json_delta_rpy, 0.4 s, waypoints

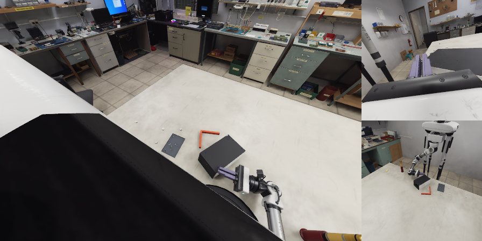R 499 -2 114, -25 96 12, 97 25 0, 6. Base. Head 35 50. Camera 233 44 710, 53 37 -77, 57 -82 0

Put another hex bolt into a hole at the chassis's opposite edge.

{"arm": {"position": {"x": 0.8, "y": 1.5, "z": -2.7}, "grip": 0.00}, "head": {"pan": -0.1, "tilt": 0.0}}
